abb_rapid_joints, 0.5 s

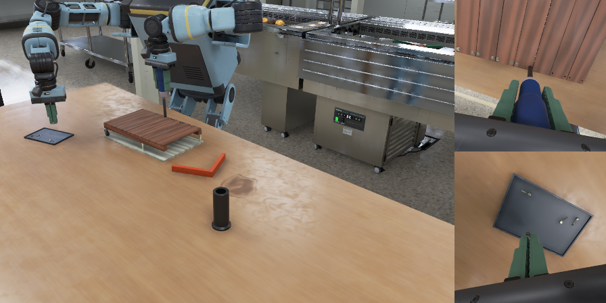R joints 128 31 -120 81 -77 66 5, 588 -224 60, 0 0 -100, 63 -78 0, 2. L joints 134 37 -100 125 -81 83 74, 395 127 177, 0 1 -100, -21 -98 -1, 34. Torso joints 382. Base. Camera 1590 935 619, -81 -38 -44, -42 91 0
T_ROB_R: MoveAbsJ [128.1,31.2,-120.5,80.6,-77.2,66.3,5.4], vmax, fine, tool0;
T_ROB_R: g_MoveTo 1.9;
T_ROB_L: MoveAbsJ [133.8,36.6,-100.1,124.5,-80.9,82.9,74.0], vmax, fine, tool0;
T_ROB_L: g_MoveTo 34.1;
Set_torso [381.5];
Set_base [0.0,0.0,0.0];

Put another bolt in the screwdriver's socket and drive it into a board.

T_ROB_R: MoveAbsJ [124.7,33.5,-113.5,80.0,-67.6,69.8,-12.9], vmax, fine, tool0;
T_ROB_R: g_MoveTo 2.9;
T_ROB_L: MoveAbsJ [133.8,25.0,-101.1,110.8,-72.9,92.2,70.6], vmax, fine, tool0;
T_ROB_L: g_MoveTo 20.1;
Set_base [0.1,0.2,0.0];
